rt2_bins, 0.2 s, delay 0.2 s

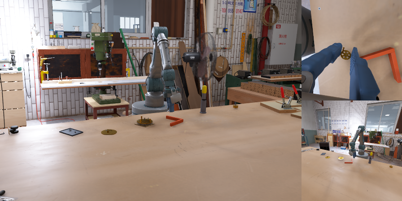R 400 -42 52, -10 17 -98, 97 -20 -13, 28. Base. Camera 2068 -943 534, -89 40 -22, 41 91 1

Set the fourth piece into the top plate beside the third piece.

0 134 131 130 141 118 170 189 128 128 128
